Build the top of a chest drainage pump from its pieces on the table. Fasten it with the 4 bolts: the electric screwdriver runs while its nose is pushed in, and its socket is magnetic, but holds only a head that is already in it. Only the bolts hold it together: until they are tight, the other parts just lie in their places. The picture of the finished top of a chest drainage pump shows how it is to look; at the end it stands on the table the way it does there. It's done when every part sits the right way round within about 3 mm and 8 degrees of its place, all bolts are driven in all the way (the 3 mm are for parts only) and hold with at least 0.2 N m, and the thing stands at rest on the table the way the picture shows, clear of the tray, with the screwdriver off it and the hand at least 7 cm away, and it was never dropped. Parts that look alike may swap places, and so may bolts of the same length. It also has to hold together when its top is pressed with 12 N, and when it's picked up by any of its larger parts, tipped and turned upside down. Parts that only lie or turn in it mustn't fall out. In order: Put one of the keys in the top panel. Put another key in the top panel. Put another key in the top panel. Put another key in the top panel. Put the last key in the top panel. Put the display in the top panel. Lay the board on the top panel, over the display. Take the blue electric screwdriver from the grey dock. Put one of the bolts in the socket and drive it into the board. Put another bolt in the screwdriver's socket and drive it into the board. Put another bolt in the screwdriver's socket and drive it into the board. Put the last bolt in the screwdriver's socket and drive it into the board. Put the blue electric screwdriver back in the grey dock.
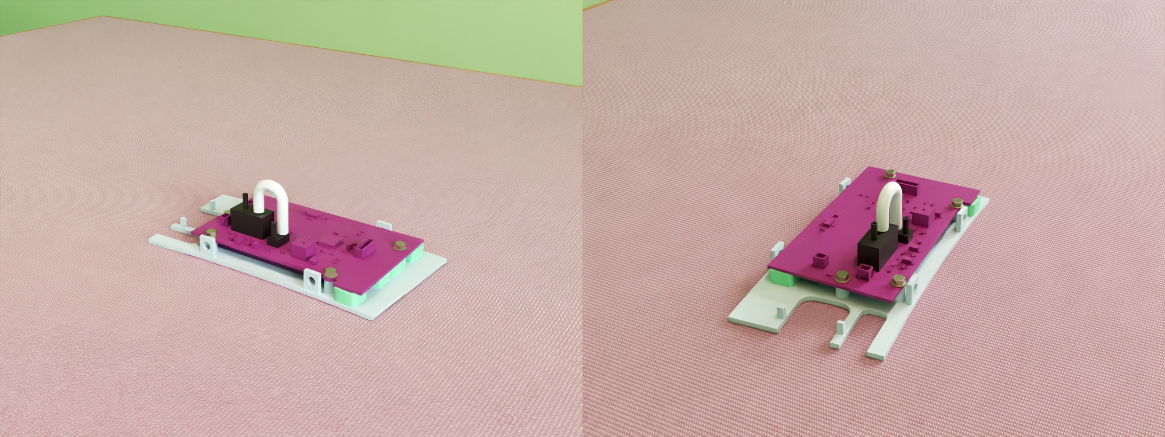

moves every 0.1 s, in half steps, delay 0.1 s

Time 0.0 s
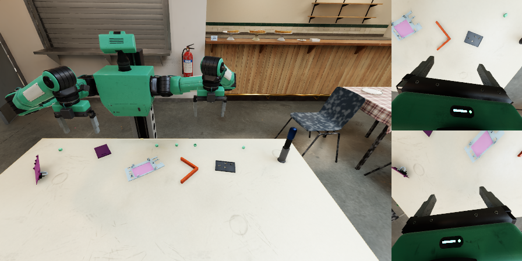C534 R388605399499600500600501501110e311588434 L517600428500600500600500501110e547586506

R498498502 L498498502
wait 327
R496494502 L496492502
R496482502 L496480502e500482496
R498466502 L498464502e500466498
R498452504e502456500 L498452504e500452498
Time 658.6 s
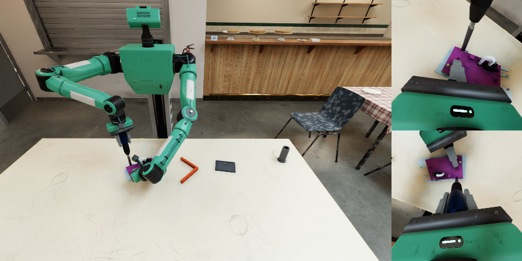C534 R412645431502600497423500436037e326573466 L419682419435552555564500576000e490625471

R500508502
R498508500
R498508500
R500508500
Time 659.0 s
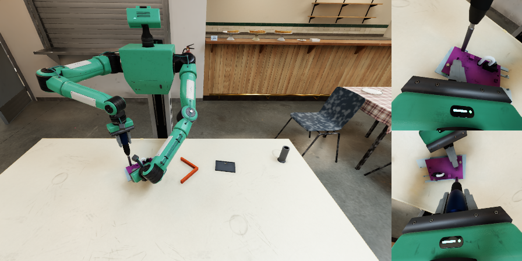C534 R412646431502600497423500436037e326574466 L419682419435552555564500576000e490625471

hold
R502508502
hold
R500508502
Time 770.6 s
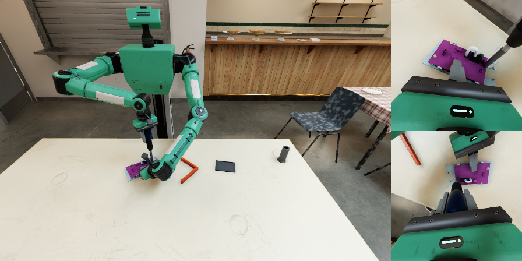C534 R440645440502600497423500436037e349574460 L429682423435552556565500576000e505625473

R498446502
R498452500
R498464498
R498482500
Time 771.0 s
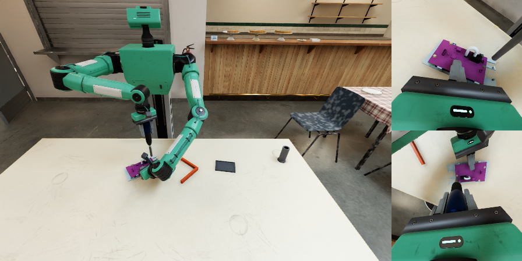C534 R440635440503600497423500436037e348569460 L429682423435552555565500576000e505625473

hold
hold
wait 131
R498492502
R498486500 L498504504
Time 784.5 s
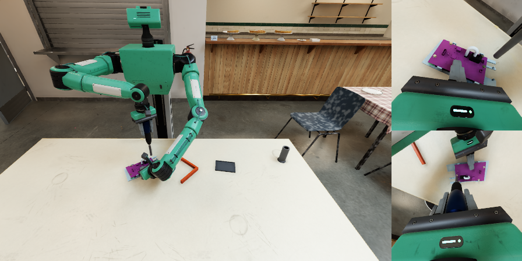C534 R440634440503600497423500436037e348568460 L429682423435552555565500576000e505625473

R500476500e502484502 L500498502
R502466500 L502490500
R502454502 L506476497e501486494
R500444502 L511460495
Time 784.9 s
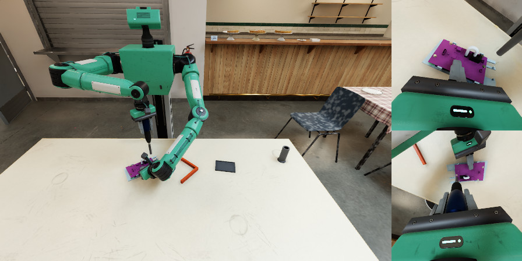C534 R440630440503600497423500436037e348565461 L429681423436553555565499576000e506625472

R500442502 L521450492
R500448502 L529446489498500498500
R500456502 L537442492496500496514
R500468504 L551448504493502495510
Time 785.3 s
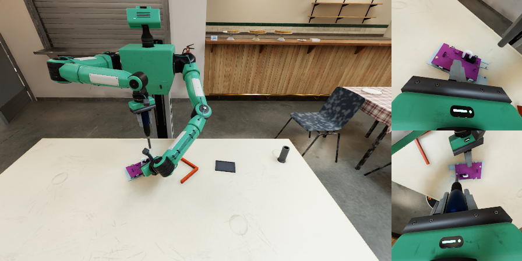C534 R440619440503600497423500436037e348559461 L433672421436554555565500576000e511621472

R500478504 L570452518489502491519e578470513
L586462529487502487500
R498494502 L596468533484502486522
L597474535484502484500
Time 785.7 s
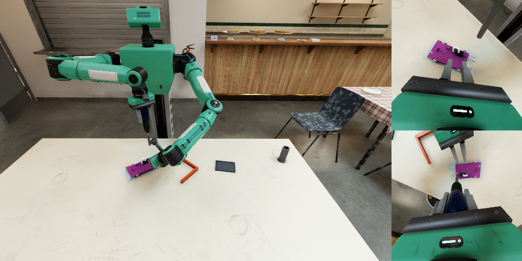C534 R440615440503600497423500436037e348557462 L447663423440562551566501576022e528615475

L594474532484502484513
L598472533484504484500e581460539
L600472533484504484500
L600474533484504484500
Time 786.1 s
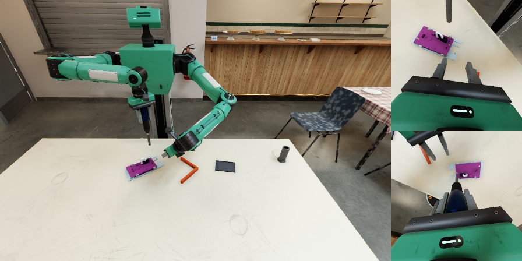C534 R440615440502600497423500436037e348557462 L468657430449574544567503574048e547608484

L600476533484504482500
L598476533484504482500
L596474533484504484505
L594474532484504484500
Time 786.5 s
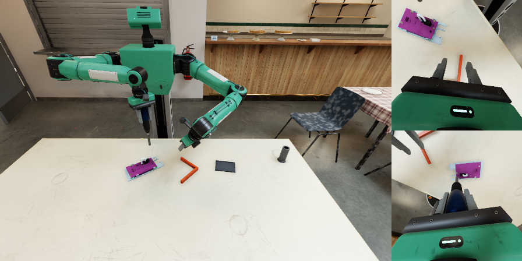C534 R440615440502600497423500436037e348557462 L489653436459585535569503572048e562600495

L596474529484504482500e549460557
L596474531484504482497
L594474534484504484500
L597476535484504484500
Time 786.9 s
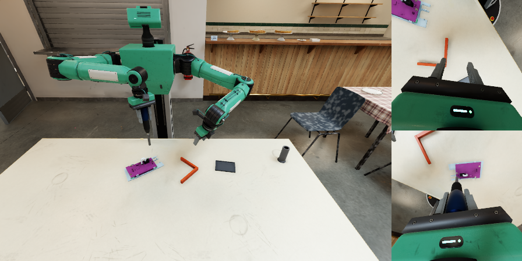C534 R440615440503600497423500436037e348557462 L510648442471592525571504570051e574592509

L597476535484504482500
L595474538484504482500
L595470540484504482500
L597468539486502481500
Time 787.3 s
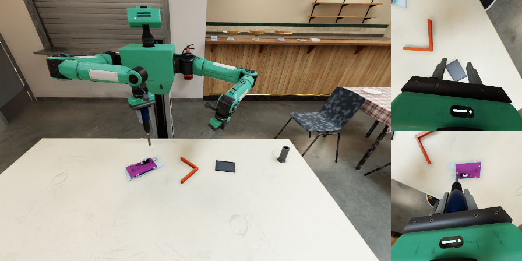C534 R440615440502600497423500436037e348557462 L530643449483597514574503568050e582586525

L593470536486502481500
L584474527486504483500
L569478520488504487500
L548484515493502491500
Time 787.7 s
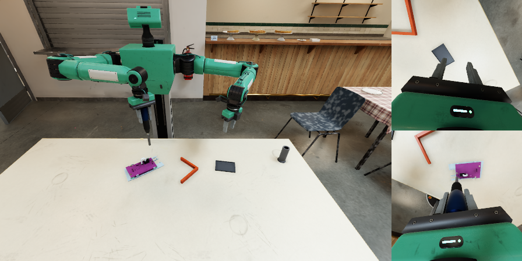C534 R440615440502600497423500436037e348557462 L550637456495600504575501566050e587580541

L529490511
L511494507
L502496504500500498500
hold
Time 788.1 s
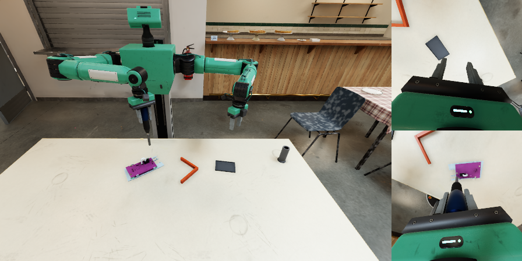C534 R440615440502600497423500436037e348557462 L557635458499600500576500565050e588578546

hold
hold
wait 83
B500503500
B500508500
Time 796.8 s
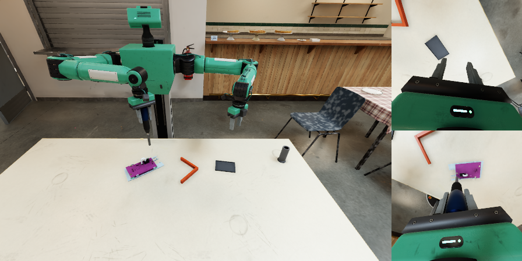C534 R440615440502600497423500436037e348557462 L557635458500600500576500565050e588578546

B500516500
B500523500
B500530500
B500535501
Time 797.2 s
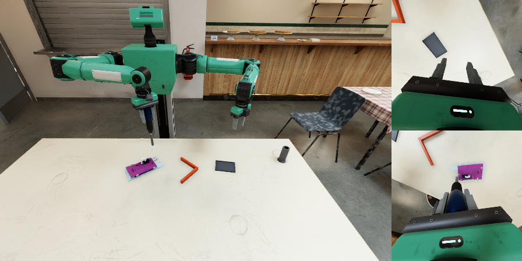C534 R446615440503600497423500436037e354557461 L563635458500600500576499565050e593578546

B500541501
B500547500
B500552500
B500557501
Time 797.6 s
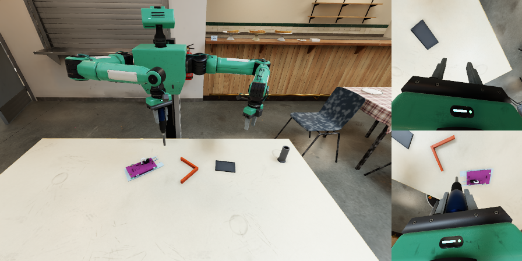C534 R463615439503600497423500436037e371557461 L580635458500600500576500565050e610578546

B500561501
L498498502 B500565501
B500568501
B500570500
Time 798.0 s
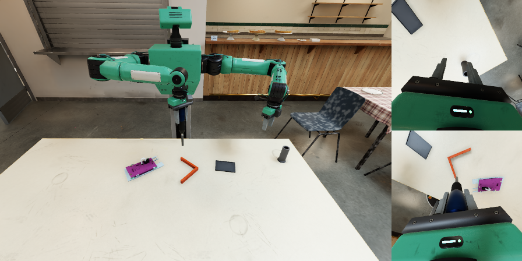C534 R488615439502600497423500436037e396557461 L605635458500600500576500565050e635578547

B500571500
B500571501
B500572501
B500572501
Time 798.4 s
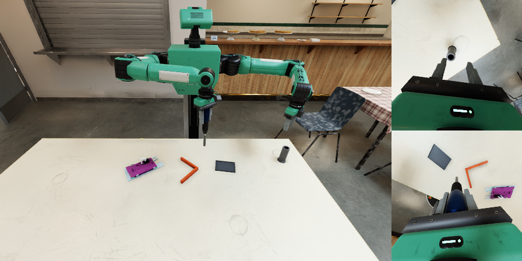C534 R518615439502600497424500436037e425557461 L635635458500600500576500565050e664578547

B500570501
B500568501
B500564500
B500562501
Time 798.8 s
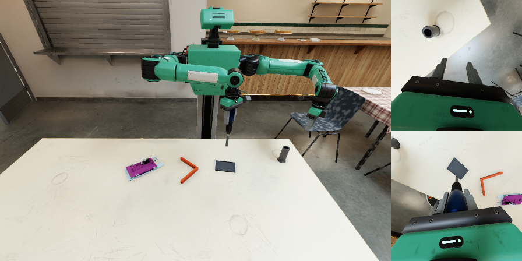C534 R548615439502600497424500435037e455557461 L664635458500600500575500566050e694578547

B500558501
B500553501
B500548500
B500542500
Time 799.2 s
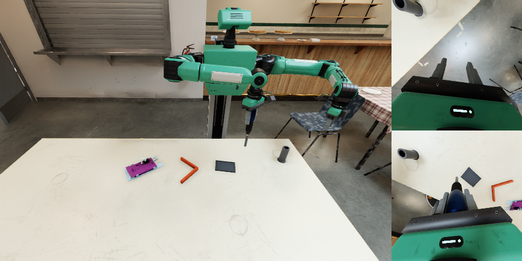C534 R572615439502600497424500435037e479557460 L689635459500600500575500566050e718578547

R494496503 B500537500
B500530501
B500524500
B500517500
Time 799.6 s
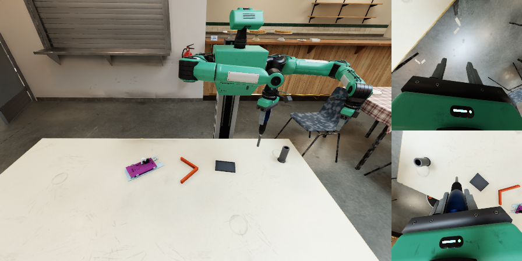C534 R586615439502600497424500435037e495557460 L703635459500600500575500566050e734578547

B500510500
hold
hold
hold
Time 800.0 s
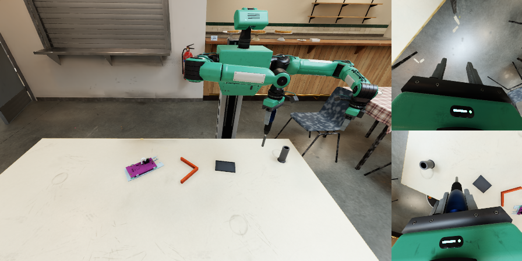C534 R593615439502600497424500435037e500557460 L710635459500600500575500566050e739578547

hold
hold
hold
hold
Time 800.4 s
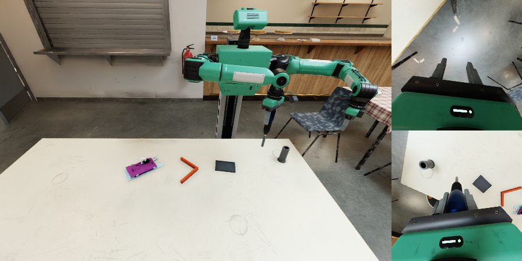C534 R593615439502600497424500435037e500557460 L709635459500600500575500566050e739578548

hold
hold
hold
hold
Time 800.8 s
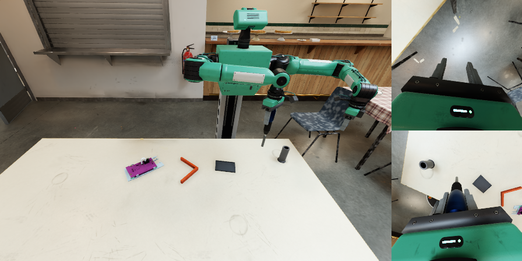C534 R593615439502600497424500435037e500557460 L709635459500600500575500566050e739578548

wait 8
R500490502
R502480504
R515476506
R529478511
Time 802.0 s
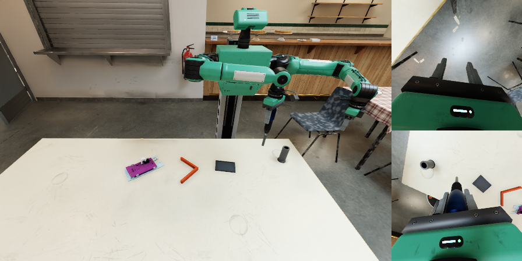C534 R593613440502600497424500435037e501557460 L709635459500600500575500566050e739578548

R552486514
R570496518
R585506523
R589514526
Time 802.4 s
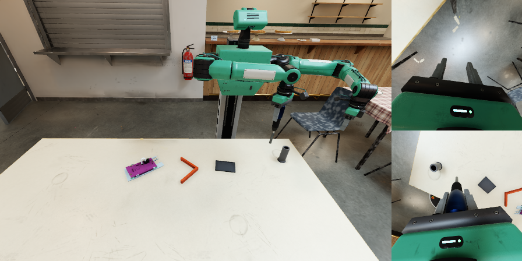C534 R606612442502600498424500435037e511555460 L709635459500600500575500566050e739578548

R589516526
R587516526
R577516522
R562516517
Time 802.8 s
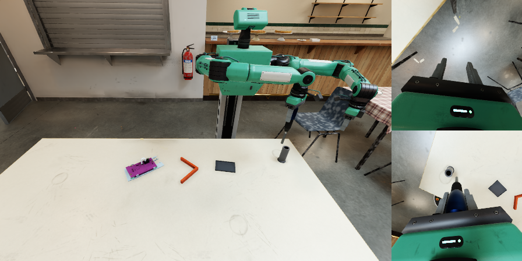C534 R622616447502600498424500435037e529558460 L709635459500600500575500566050e739578547

R541512509
R523508507
R508502503
hold
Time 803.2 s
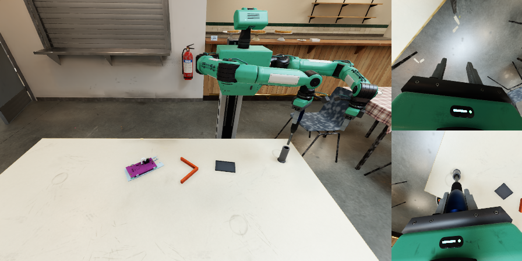C534 R633619449502600497424500435037e539560462 L709635459500600500575500566050e739578547

R498496502
hold
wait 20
R496500502
R494506505
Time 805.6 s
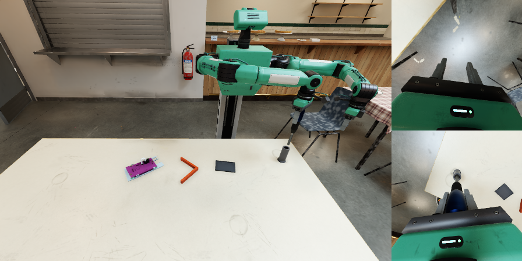C534 R633620449502600497424500435037e539560462 L709635459500600500575500566050e739578547

R494514503
R494520503
R496524502
R496528504
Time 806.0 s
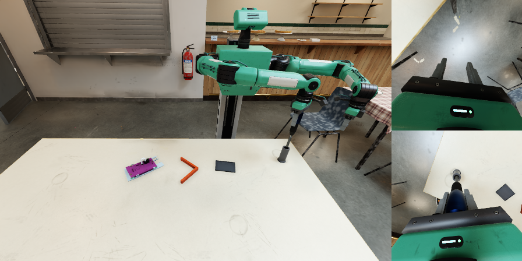C534 R633624449503600497424500435037e539562462 L709635459500600500575500566050e739578547

R498534504
R496542502
R496550500
R496556500
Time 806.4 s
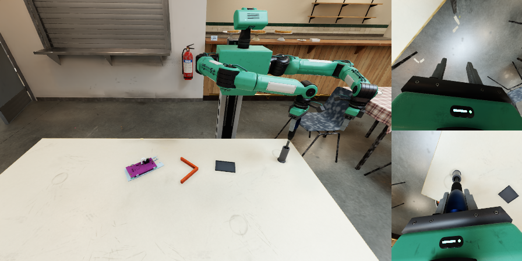C534 R632632449502600497424500435037e539566461 L709635459500600500575500566050e739578547

R496556500
R496548500
R496536502
R498524502498500500500
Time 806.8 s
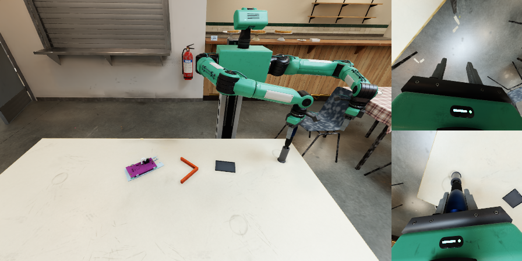C534 R632644448502600497424500435037e539573461 L709635459500600500575500566050e739578547

R498514502
R498508504
R496506504
R496502502
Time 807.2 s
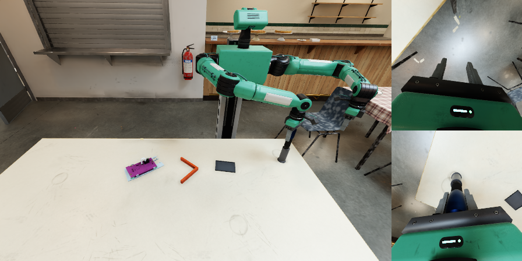C534 R632648449503600497424500435037e540575461 L709635459500600500575500566050e739578547

R496500502
hold
hold
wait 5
R496500502500500502517
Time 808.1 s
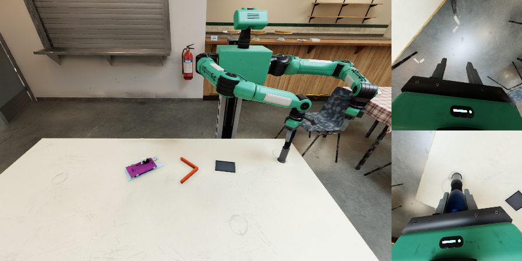C534 R633648449503600497424500435037e540575461 L709635459500600500575500566050e739578547

hold
hold
hold
hold
R498494502
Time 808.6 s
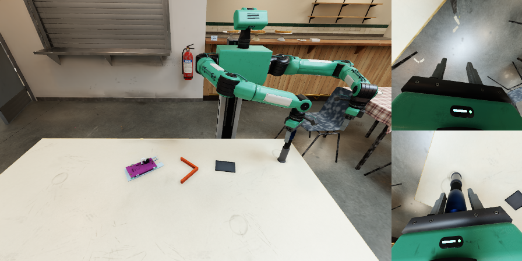C534 R632649449502600497424500435054e540576461 L709635459500600500575500566050e739578547

R498490502
R498480502
R498472502
R498462504
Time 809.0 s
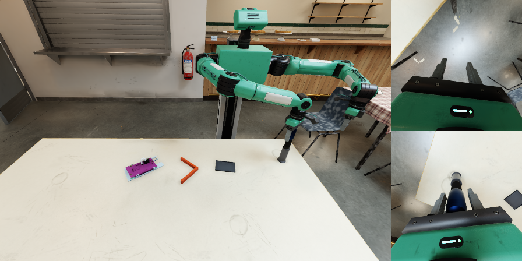C534 R632646449502600497424500435054e540575461 L709635459500600500575500566050e739578547

R499450506
R500438504
R500430500
R500432500
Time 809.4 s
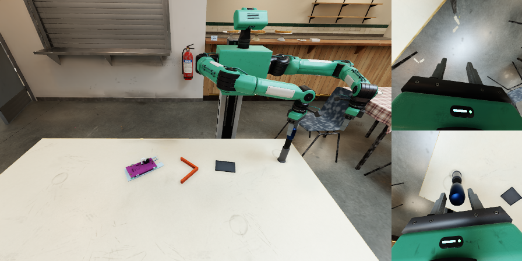C534 R633635449502600497424500435054e540569461 L709635459500600500575500566050e739578547

R498438500
R496454502
R496470500
R496486502
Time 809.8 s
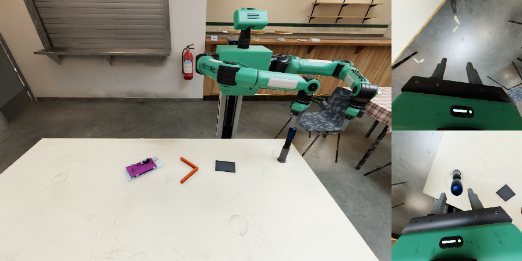C534 R633625449502600497424500435054e539563462 L709635459500600500575500566050e739578547

hold
hold
R498496502
hold
hold
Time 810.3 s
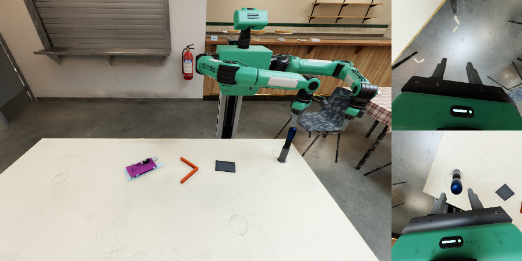C534 R633623449502600497424500435054e539562462 L709635459500600500575500566050e739578547

hold
hold
hold
hold
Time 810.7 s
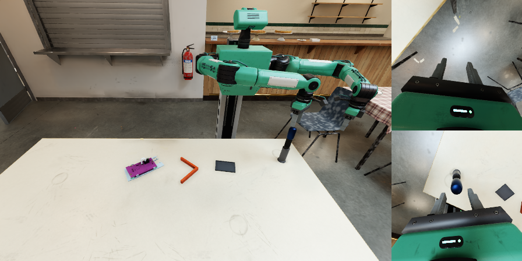C534 R633623449502600497424500435054e539562462 L709635459500600500575500566050e739578547

hold
hold
hold
hold
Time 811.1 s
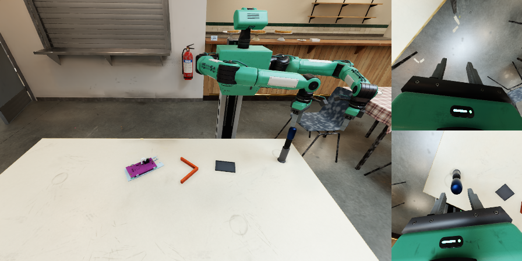C534 R633623449502600497424500435054e539562462 L709635459500600500575500566050e739578547

done
